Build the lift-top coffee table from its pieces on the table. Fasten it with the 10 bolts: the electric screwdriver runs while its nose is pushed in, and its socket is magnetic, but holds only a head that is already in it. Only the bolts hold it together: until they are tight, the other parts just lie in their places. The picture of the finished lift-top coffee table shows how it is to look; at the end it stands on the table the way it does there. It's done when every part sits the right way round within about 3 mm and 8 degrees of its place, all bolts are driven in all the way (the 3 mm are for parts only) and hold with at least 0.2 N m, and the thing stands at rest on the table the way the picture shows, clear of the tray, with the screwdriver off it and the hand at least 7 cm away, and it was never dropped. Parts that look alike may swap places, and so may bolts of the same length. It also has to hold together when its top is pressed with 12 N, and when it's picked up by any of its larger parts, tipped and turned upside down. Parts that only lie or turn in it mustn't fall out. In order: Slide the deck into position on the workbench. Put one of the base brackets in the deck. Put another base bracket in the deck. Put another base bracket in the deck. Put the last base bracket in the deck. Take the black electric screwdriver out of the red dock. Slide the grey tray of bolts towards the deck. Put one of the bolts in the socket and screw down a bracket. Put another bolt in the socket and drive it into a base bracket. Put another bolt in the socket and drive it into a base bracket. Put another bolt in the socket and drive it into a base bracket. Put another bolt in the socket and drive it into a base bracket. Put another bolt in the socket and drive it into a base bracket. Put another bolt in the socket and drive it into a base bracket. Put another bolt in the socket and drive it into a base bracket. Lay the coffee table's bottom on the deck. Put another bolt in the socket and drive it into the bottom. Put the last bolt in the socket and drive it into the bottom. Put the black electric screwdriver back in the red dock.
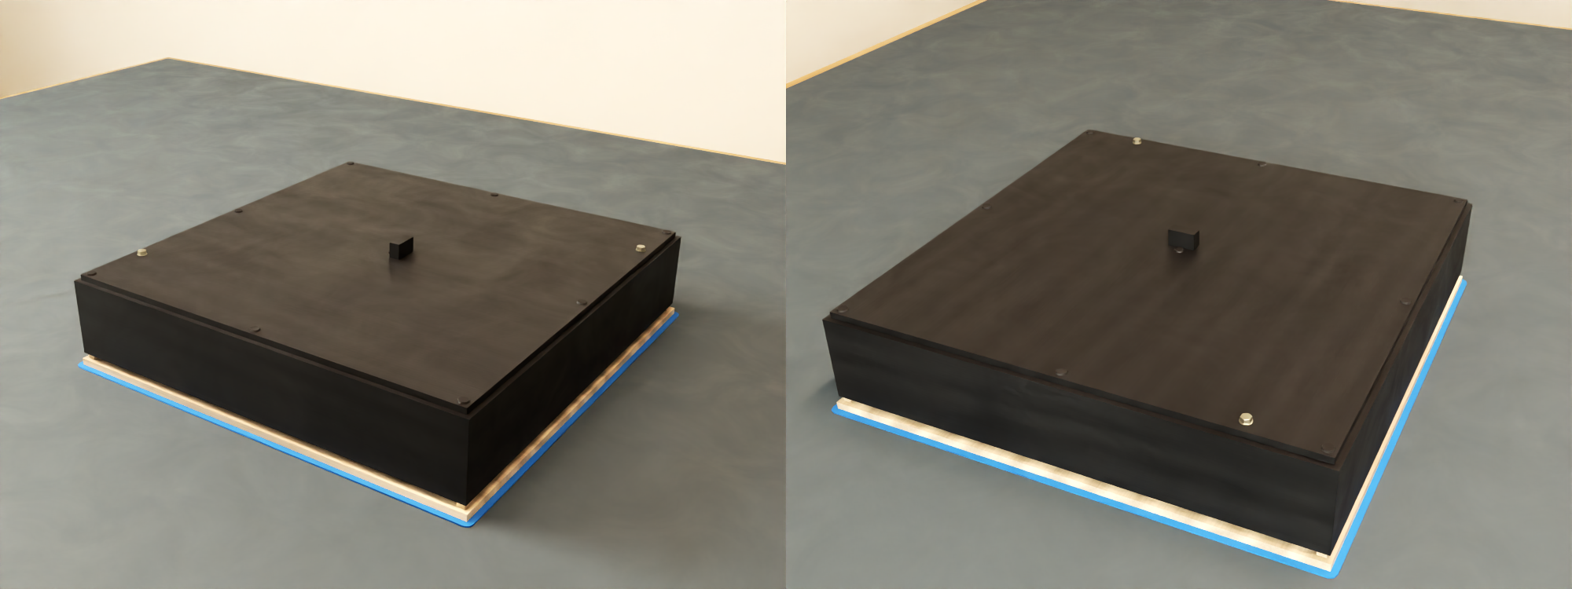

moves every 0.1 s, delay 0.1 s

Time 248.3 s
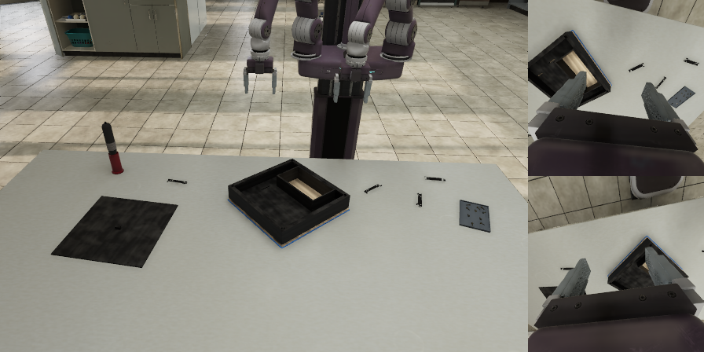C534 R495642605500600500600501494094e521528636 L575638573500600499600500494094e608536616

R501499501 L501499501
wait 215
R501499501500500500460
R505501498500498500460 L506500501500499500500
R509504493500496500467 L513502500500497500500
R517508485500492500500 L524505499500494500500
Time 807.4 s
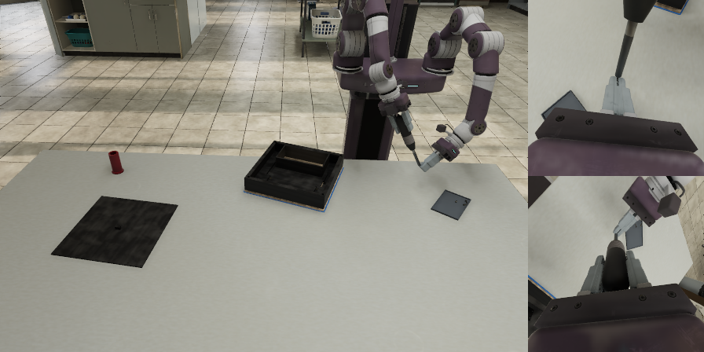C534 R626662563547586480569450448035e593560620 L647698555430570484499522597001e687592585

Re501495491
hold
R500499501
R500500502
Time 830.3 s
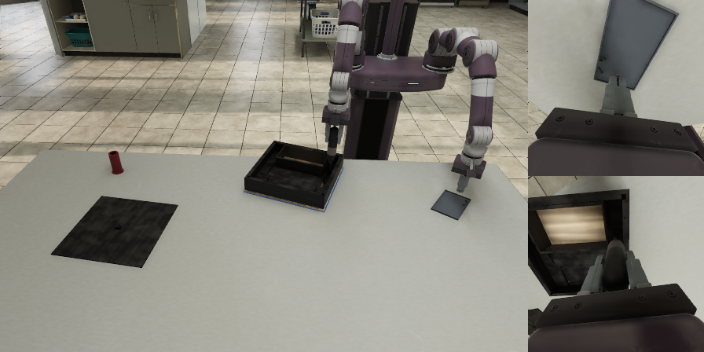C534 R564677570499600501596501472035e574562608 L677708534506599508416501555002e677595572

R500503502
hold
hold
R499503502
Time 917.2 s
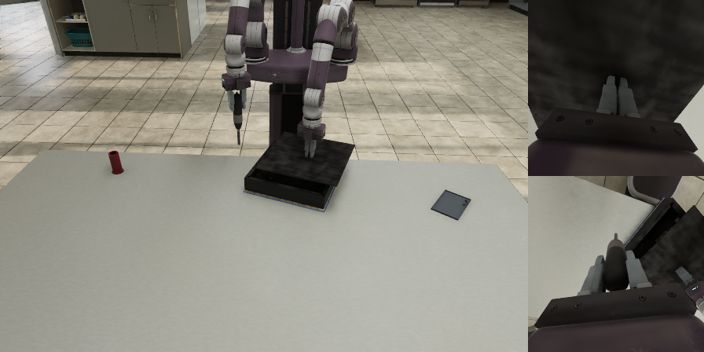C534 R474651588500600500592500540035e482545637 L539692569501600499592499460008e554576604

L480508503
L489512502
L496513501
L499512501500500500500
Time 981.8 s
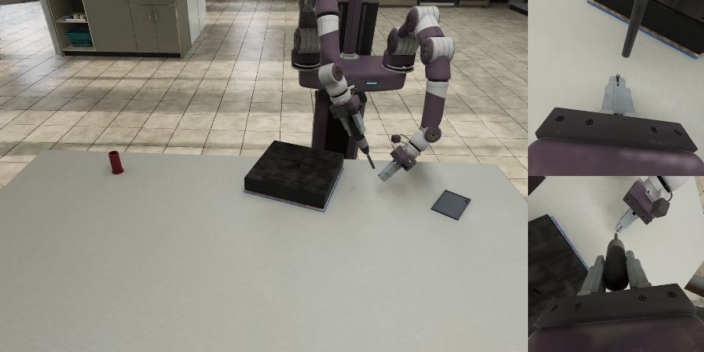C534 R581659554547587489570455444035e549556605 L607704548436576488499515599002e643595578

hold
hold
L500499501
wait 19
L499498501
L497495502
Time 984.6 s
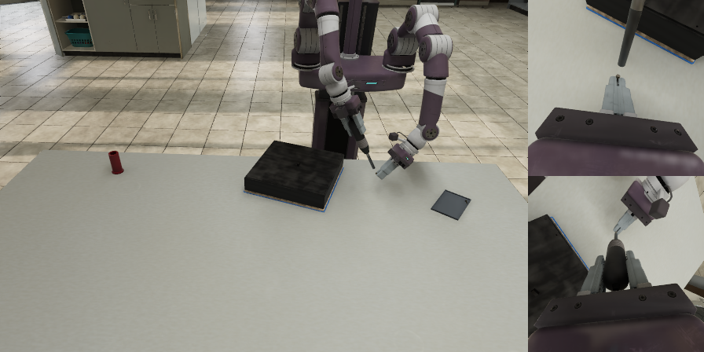C534 R581659554547587489570455444035e549556605 L605702549436576487498515599002e641592579

L494491502
L497493502
L499496501
hold
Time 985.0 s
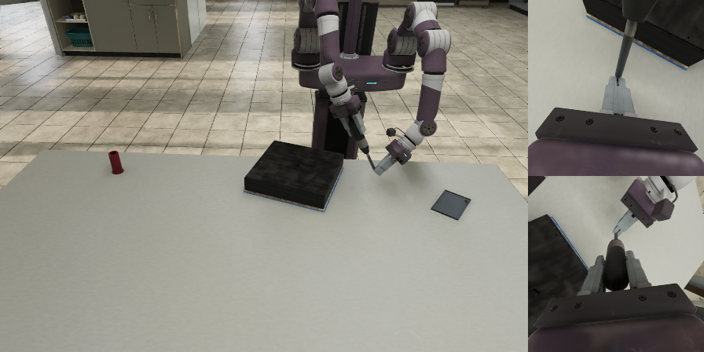C534 R581659554548587489570455444035e549556605 L602698549436576487499515599002e640589580

hold
hold
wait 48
R500498501496495500500
R499499501493488501500
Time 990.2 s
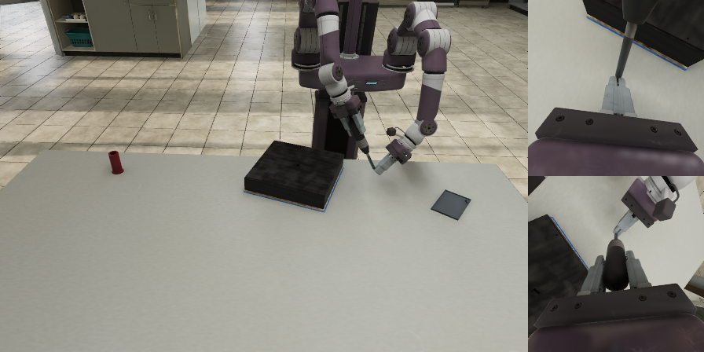C534 R581659554548587489570455445035e549556605 L602698549436576488499515599002e640589580

R499499501491484502500
R499499501491483502500
R500499500491483502500
R501498500490484502500
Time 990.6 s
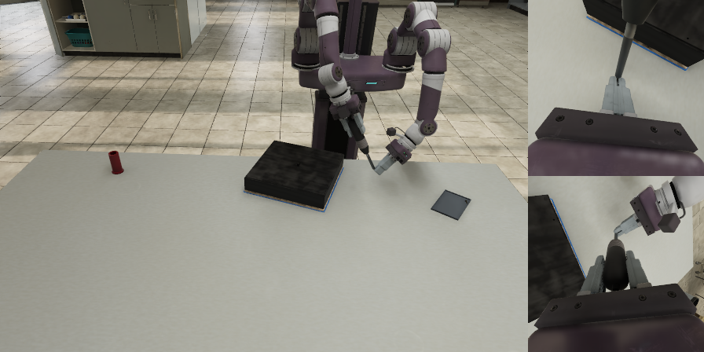C534 R581660554548587489581451468035e548557606 L602698549436576488499515599002e640589580

R501498501490484502500
R501498501490484502500 L499498502
R501498502490483502500
R501499502490484502500
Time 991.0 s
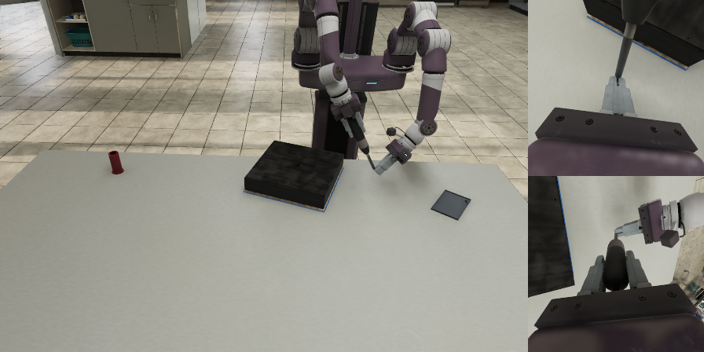C534 R581660554547588488588453499035e548558607 L602698549436576487498515599002e640589580

R500499502491484501500 L500498501500500501500
R499499501491483501500
R499499501490483502500 L499499501
R500499500491483502500 L499499501
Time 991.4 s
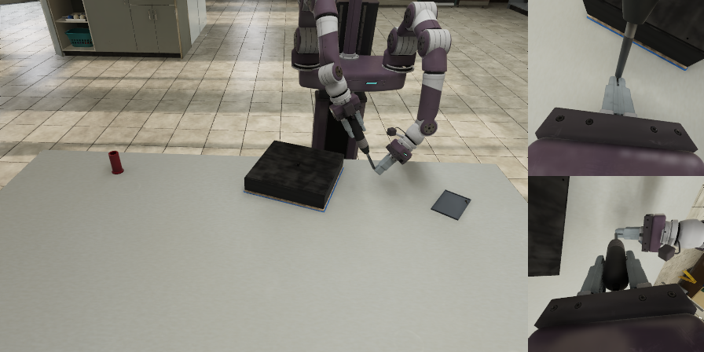C534 R581660554548587488587456523035e548559608 L603698549436576488498515599002e640589580

R500499500491484502500
R501498500490484502500
R501498501490484502500
R501498501490483502500
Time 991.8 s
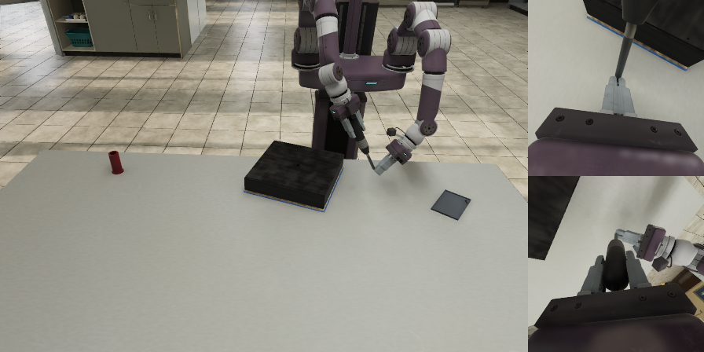C534 R581660554547587488578465551035e548560609 L602698549436576487498515599002e640589580

R500498502490483501500
R500498501490484501500
R500498501491484502500
R500498501491483502500
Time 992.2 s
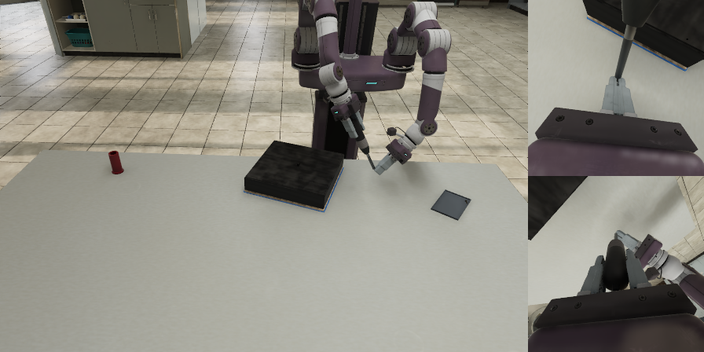C534 R582660554547587488566474570035e548561610 L602697549435575487498515599002e640589580

R500499501490483501500
R500499501490483502500
R501499501491484502500
R501499501491484502500
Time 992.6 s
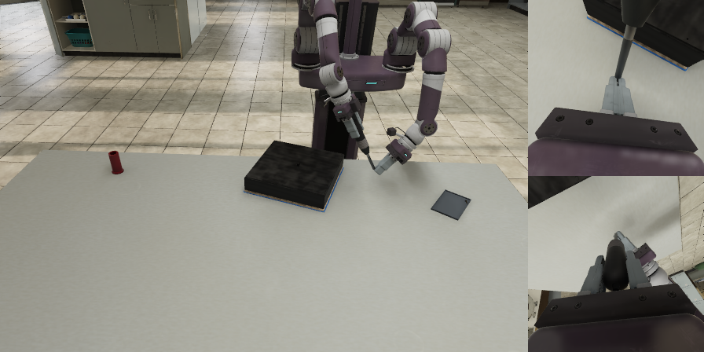C534 R582660554547587488547487587035e548562611 L602698549436575487498515599002e640589580

R501499501490484501500
R500499502490483501500
R500498502490484501500
R500498501491484502500
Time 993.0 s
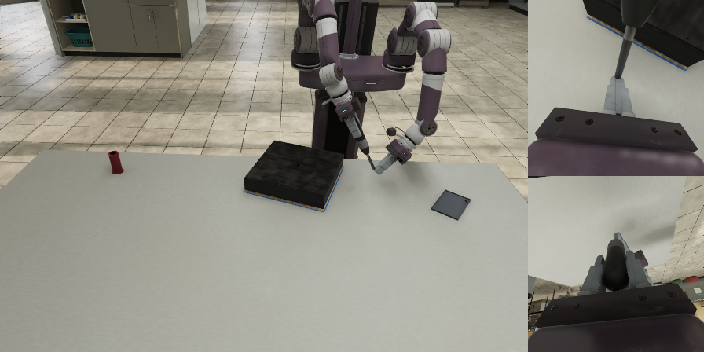C534 R582660554548587487525500597035e548563612 L602698549436576487498515599000e640589580

R500499501494489501500
R500499501497495500500
hold
hold
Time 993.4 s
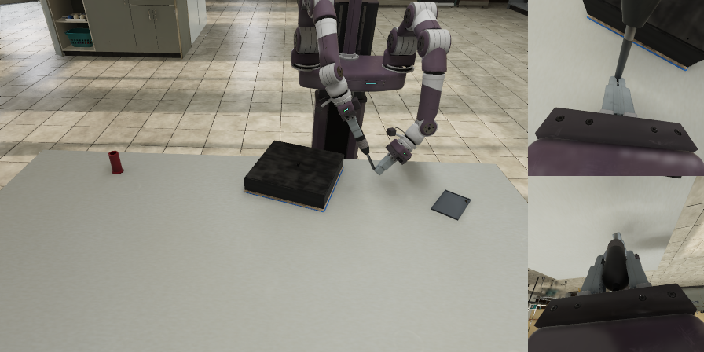C534 R582660554548587487512508599035e548564612 L602698549436576487498515599002e640589580

hold
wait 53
L500498501500500500515
L499499501500500500508
hold
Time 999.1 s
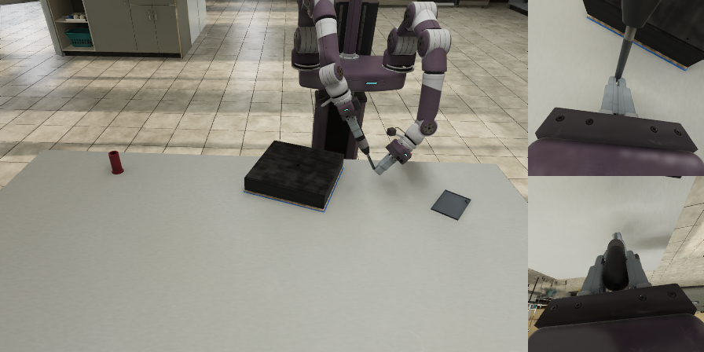C534 R582660554548587487512508599035e548564612 L602697549436576487498515599012e640589580

R500498501
hold
L502499501
L505497502
R499496501 L512496500501499499500
